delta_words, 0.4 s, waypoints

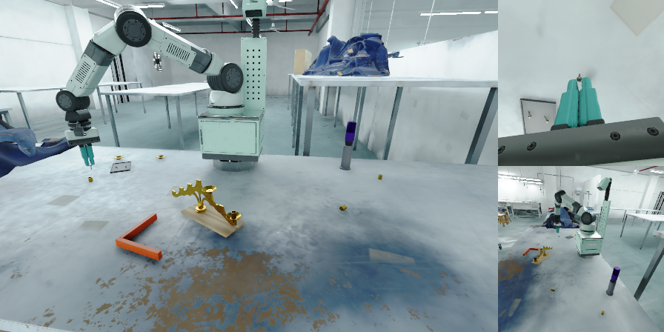R -599 311 844, 0 100 -1, -76 0 -66, 6. Camera 401, 0 36 93, 100 0 0

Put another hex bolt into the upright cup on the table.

R left 39 down 20 away 31 cw 2 open 1
